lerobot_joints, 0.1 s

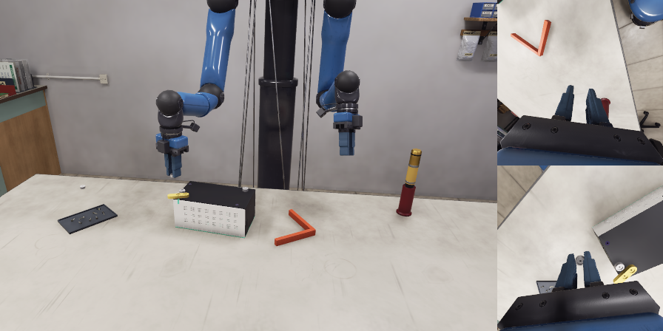R joints 10 17 88 0 -105 18, 531 -298 128, 1 -1 -100, 48 88 0, 17. L joints 4 -10 129 -2 -97 50, 431 249 191, 36 6 -93, -77 58 -26, 26. Torso joints 735. Base. Camera 1563 54 609, -91 -10 -39, -11 99 1
{"right_j1.pos": 10.2, "right_j2.pos": 17.0, "right_j3.pos": 88.3, "right_j4.pos": -0.2, "right_j5.pos": -105.3, "right_j6.pos": 18.1, "right_grip.pos": 18, "left_j1.pos": 4.4, "left_j2.pos": -10.1, "left_j3.pos": 129.3, "left_j4.pos": -2.2, "left_j5.pos": -96.9, "left_j6.pos": 49.9, "left_grip.pos": 27, "t1.pos": 735.3, "forward.pos": 0.0, "left.pos": 0.0, "turn_left.pos": 0.0}

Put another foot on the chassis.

{"right_j1.pos": 5.6, "right_j2.pos": 17.9, "right_j3.pos": 87.9, "right_j4.pos": -0.2, "right_j5.pos": -105.8, "right_j6.pos": 22.5, "right_grip.pos": 12, "left_j1.pos": 11.2, "left_j2.pos": -12.9, "left_j3.pos": 132.5, "left_j4.pos": -1.1, "left_j5.pos": -94.9, "left_j6.pos": 48.0, "left_grip.pos": 27, "t1.pos": 735.3, "forward.pos": 0.0, "left.pos": 0.1, "turn_left.pos": 0.0}
